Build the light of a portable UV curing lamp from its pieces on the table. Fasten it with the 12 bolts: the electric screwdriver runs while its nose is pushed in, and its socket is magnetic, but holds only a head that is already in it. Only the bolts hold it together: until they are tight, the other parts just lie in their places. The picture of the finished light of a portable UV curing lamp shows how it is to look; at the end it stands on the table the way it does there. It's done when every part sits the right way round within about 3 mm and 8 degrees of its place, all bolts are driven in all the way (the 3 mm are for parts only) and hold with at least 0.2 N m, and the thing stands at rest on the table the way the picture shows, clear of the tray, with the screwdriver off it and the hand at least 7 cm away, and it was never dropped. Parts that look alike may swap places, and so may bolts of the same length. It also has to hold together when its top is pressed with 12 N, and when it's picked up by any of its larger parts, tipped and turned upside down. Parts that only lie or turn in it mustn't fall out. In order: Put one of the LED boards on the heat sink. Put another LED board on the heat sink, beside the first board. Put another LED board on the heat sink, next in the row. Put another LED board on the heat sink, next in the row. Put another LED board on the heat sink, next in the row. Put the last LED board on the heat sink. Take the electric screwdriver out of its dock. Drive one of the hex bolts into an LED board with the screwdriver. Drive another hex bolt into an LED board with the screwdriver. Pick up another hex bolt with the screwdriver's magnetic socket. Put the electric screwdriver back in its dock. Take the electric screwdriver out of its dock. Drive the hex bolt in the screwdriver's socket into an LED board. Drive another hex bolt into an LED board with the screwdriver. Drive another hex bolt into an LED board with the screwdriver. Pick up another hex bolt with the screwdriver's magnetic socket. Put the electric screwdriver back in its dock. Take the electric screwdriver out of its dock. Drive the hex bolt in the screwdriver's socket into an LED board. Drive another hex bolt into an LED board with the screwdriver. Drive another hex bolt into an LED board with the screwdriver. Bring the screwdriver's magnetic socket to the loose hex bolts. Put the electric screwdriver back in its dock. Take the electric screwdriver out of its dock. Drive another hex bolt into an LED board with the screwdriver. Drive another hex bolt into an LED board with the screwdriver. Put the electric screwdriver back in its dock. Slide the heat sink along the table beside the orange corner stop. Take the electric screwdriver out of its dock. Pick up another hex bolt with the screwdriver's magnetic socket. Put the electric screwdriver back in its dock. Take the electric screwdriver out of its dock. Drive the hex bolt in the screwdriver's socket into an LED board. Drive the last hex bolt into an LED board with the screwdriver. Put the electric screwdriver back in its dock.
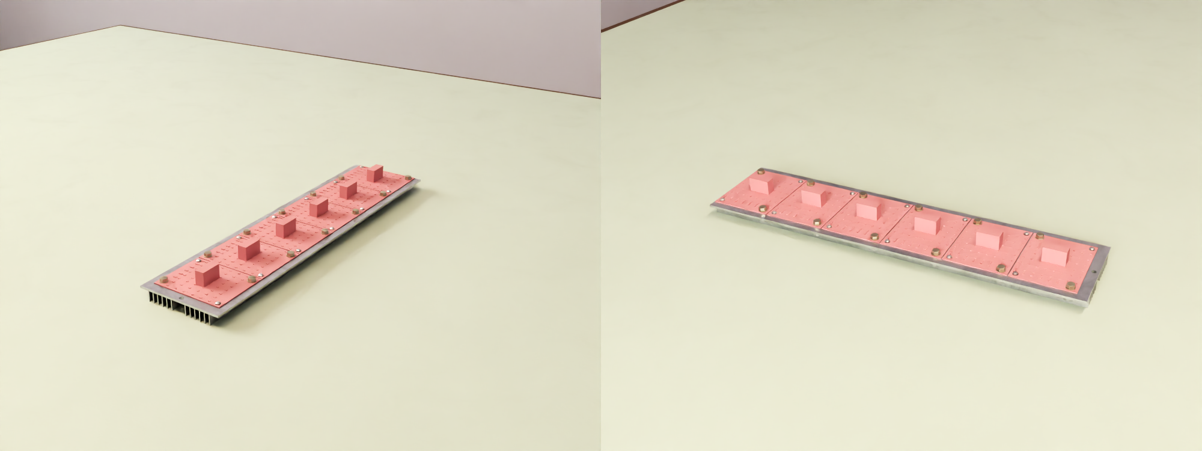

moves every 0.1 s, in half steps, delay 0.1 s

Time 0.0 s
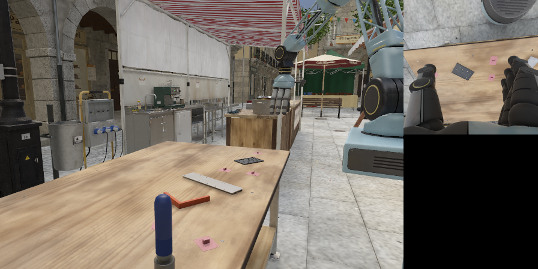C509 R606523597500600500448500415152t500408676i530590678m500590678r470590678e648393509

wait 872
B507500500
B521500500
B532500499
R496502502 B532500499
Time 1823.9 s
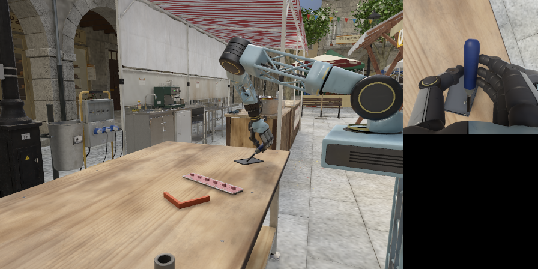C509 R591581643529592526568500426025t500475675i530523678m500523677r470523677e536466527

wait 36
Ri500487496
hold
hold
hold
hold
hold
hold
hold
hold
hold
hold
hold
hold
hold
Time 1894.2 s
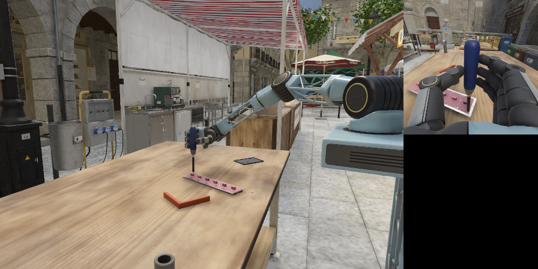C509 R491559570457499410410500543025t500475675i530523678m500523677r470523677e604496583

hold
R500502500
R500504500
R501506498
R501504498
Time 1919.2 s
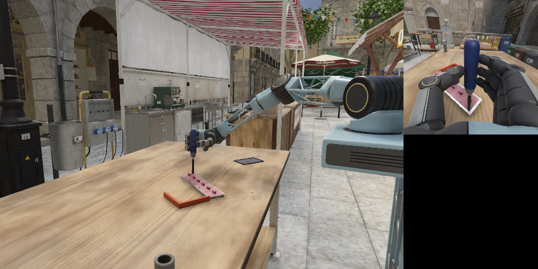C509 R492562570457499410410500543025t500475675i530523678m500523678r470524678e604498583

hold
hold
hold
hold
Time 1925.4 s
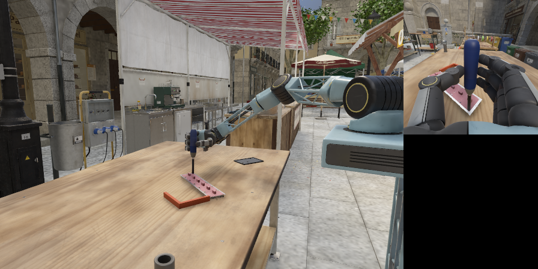C509 R491562569457499410410500543025t500475675i530523678m500523677r470524677e604498583

hold
hold
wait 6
Ri500486495
hold
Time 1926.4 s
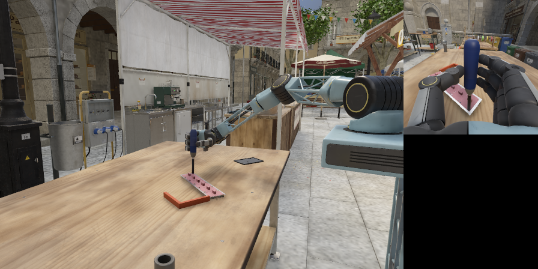C509 R491562569457499410410500543025t500475675i530523678m500523677r470524677e604498583

hold
hold
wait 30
R498508499
R496508499500500500500
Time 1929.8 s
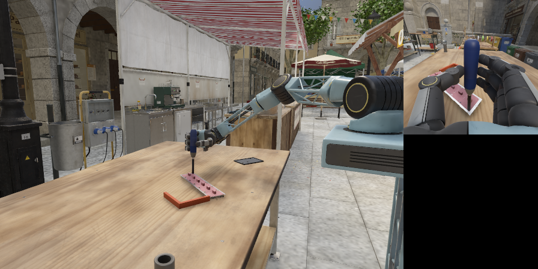C509 R491562569457499410410500543025t500475675i530523678m500523677r470524677e604498583

hold
R497508501
Rt500523491
R498508499
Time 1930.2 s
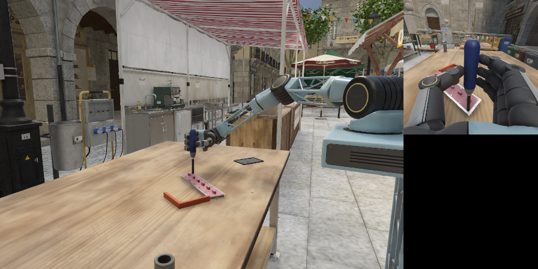C509 R491562570457498410410500543025t500475675i530523678m500523677r470523677e603499583

hold
Rr500486495
hold
hold
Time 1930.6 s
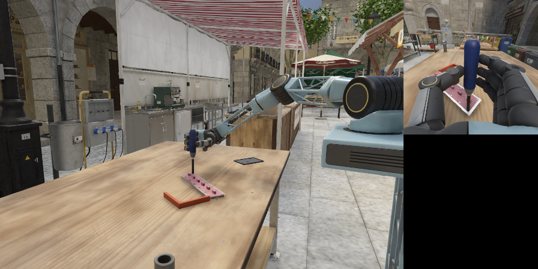C509 R491562569457499410410500543025t500475675i530523678m500523677r470523677e603499582

hold
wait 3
R500506500
R499502497
R497498493504500498500
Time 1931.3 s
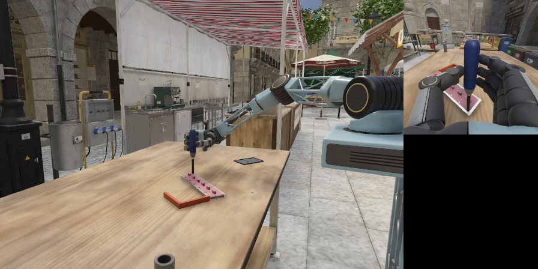C509 R491562569457499410410500543025t500475675i530523678m500523677r470523677e603499582

R494496487511500495500
R487496472521500490500
R480498461530500486500
R476500456535500483500
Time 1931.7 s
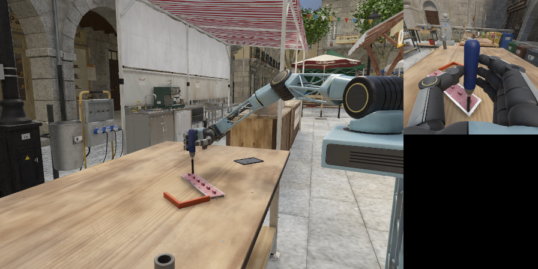C509 R489561566457507410410500543025t500475675i530523678m500523677r470523677e603491582

R478502457535500483500
R483502465528500487500
R488502475520500492500
R492496487513500494500
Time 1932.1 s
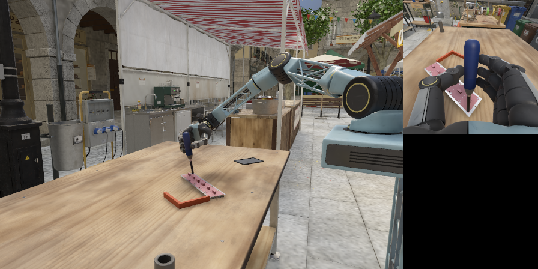C509 R485562557459533415410500543025t500474675i530523678m500523677r470523677e599473577

R494490491
R490480493503500499500
R483472493503500499500
R483472496
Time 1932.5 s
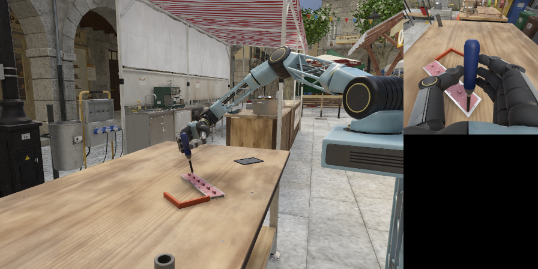C509 R483561555460539417410500543025t500474675i530523678m500523677r470523677e597467575

R489480498
hold
R498496499
hold
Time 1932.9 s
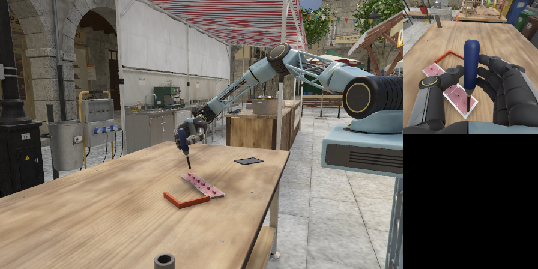C509 R481557555460540417410500543025t500474675i530523678m500523677r470523677e596464573

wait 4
Rr500487496
hold
hold
hold
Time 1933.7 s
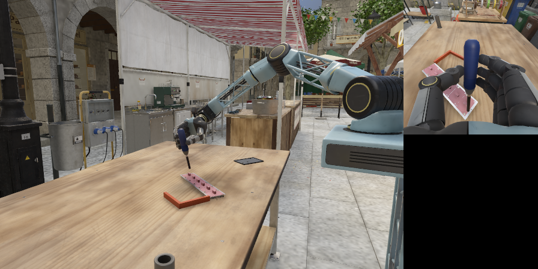C509 R480557555460540417410500543025t500474675i530523678m500523677r470523677e596464573

hold
hold
hold
hold
hold
hold
hold
hold
hold
hold
hold
hold
hold
hold
hold
hold
hold
hold
hold
Rt500524491
hold
hold
hold
hold
hold
hold
hold
hold
hold
hold
hold
hold
Rm500487496
hold
hold
hold
hold
hold
hold
hold
hold
hold
hold
hold
hold
hold
Rt500524490
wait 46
Rt500525490
hold
hold
hold
hold
hold
hold
hold
hold
hold
Rm500488496
hold
hold
hold
hold
hold
hold
hold
hold
hold
hold
hold
hold
hold
hold
hold
hold
hold
hold
hold
hold
hold
hold
hold
hold
hold
hold
hold
hold
hold
hold
hold
hold
hold
hold
hold
hold
hold
hold
hold
hold
hold
hold
hold
hold
hold
R502498501
R506496506503502499500
R515492517507508497500
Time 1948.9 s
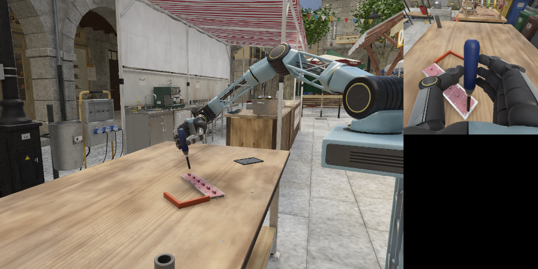C509 R480557555460540417410500543025t500474676i530523678m500523677r470523677e596464573

R523486527511512495500
R527486535514518493500
R526494536517522489500
R524502537519526486500
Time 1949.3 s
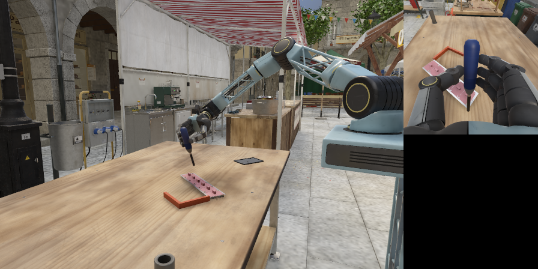C509 R484555560455547424414499551025t500474676i530523678m500523677r470523677e601456572

R518510538521530483500
R514516538522530481500
R512518539522530481500
R513520542521532478500
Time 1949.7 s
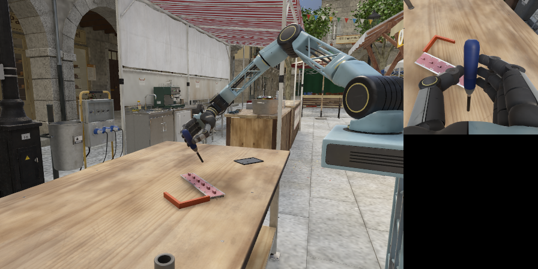C509 R488558569447562442426500568025t500474676i530523678m500523677r470523677e605443566

R511520548520532477500
R510520554517534478500
R510520562514538478500
R513518568512544482500
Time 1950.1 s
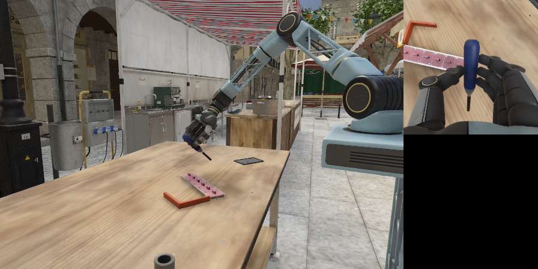C509 R491563580447577465445500583025t500474676i530523678m500523677r470523677e601433558

R512514573508548484500
R515512575505550489500
R515506579503554492500t500525489
R523502582502556494500
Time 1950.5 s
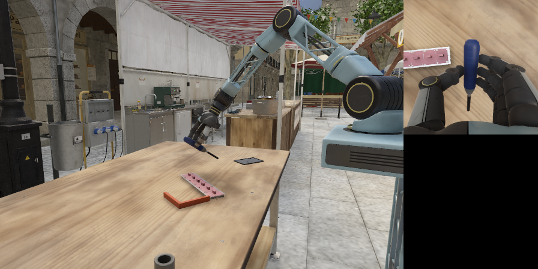C509 R493567596448584487476500597025t500474676i530523678m500523677r470523677e596429553

R528502581502556494500
R538502580502556494500
R545500580502556494500
R553502580500554493500
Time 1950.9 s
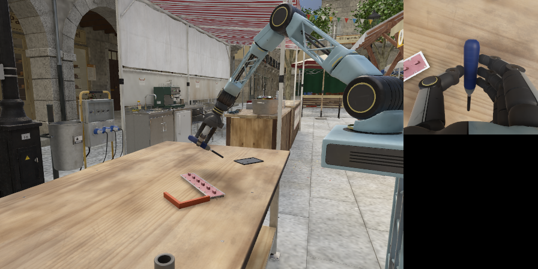C509 R500568614451587508518501598025t500475675i530523678m500523677r470523677e591427549

R557504578499554494500
R560506576499556494500
R569508574499556494500
R575508568497556493500
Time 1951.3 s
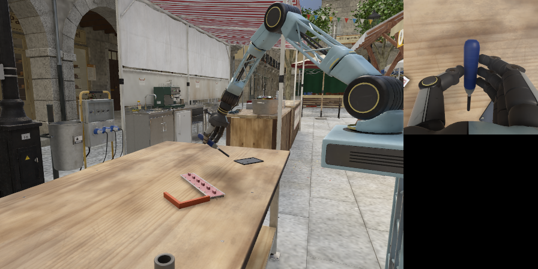C509 R512569631461589525555501583025t500475675i530523678m500523677r470523678e583427544

R580508567497556493500
R583504564496556495500
R583508559496554495500
R581514551498550496500
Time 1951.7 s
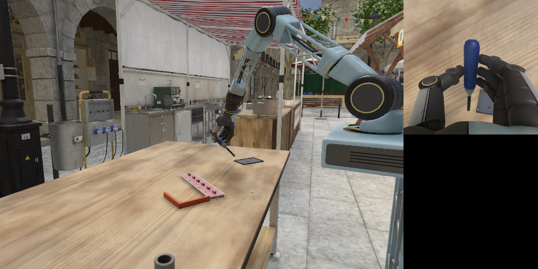C509 R530571646476591535584501554025t500475675i530523678m500523677r470523678e572431540

R575524542498542496500
R569530533498534496500
R558534524498526496500
R543530514499516497500i500487496
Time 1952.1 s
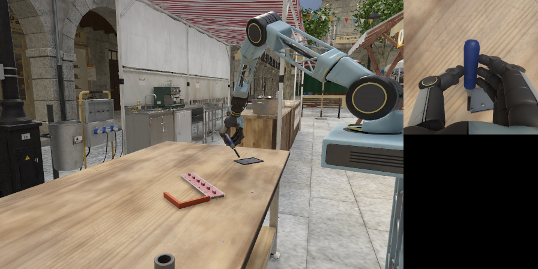C509 R546576656489592538597501525025t500475675i530523678m500523677r470523678e565439541

R528522509500510500500
R515512503500506500500
R504502501
hold
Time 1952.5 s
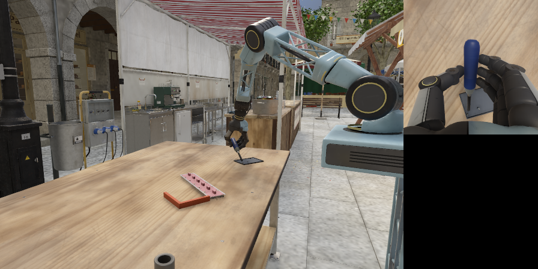C509 R553581658493592539599500516025t500475675i530523678m500523677r470523678e564443543

hold
hold
hold
hold
hold
hold
hold
hold
hold
Rr500486495
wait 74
Rr500485495
hold
hold
hold
hold
hold
hold
hold
Rt500524490
hold
hold
hold
hold
hold
R501498498
R502498497498502499500
